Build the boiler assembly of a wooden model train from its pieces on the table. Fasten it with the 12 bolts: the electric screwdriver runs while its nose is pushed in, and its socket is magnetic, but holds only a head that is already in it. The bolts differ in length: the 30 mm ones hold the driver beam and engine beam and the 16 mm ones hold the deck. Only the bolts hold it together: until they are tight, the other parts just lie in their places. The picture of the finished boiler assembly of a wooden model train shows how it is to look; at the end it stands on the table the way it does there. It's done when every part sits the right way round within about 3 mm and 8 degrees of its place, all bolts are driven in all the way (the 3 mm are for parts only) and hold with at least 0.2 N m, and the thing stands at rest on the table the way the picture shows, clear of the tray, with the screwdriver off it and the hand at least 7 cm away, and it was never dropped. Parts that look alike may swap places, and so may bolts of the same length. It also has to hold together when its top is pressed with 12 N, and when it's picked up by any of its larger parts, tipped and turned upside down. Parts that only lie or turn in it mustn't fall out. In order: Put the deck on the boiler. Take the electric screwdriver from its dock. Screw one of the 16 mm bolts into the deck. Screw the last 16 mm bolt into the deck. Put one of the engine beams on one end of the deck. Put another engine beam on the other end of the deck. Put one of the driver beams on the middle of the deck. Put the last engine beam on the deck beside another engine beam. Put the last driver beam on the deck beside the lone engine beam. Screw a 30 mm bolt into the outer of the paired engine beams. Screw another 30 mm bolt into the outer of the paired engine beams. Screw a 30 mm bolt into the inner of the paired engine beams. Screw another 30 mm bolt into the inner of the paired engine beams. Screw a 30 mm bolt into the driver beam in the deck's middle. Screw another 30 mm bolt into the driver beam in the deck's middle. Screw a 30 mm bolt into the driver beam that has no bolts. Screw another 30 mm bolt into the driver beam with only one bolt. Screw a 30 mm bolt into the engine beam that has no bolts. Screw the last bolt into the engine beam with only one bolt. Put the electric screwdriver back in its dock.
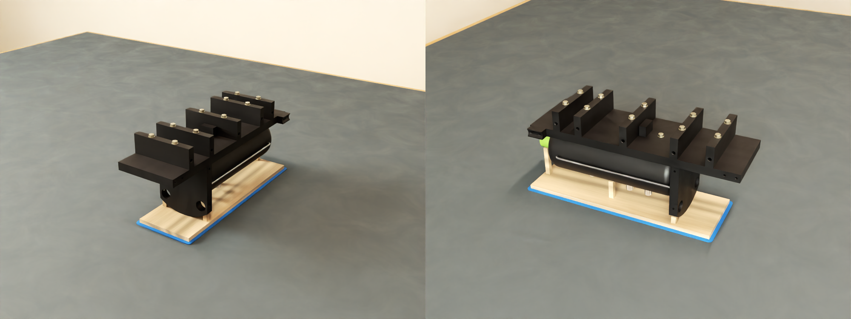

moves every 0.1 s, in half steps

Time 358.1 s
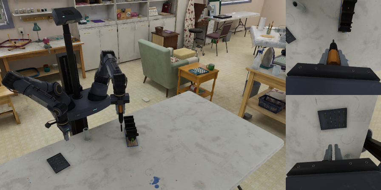C529 R373728510500600501433500574008e309631529 L460686524501600501598499518028e436621599

B496466500
B497472500
B498480500
B499488500
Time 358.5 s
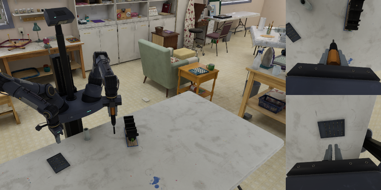C529 R363728505500600501433500574008e298631523 L450686518500600501598499518028e425621593

B500495500
hold
hold
hold
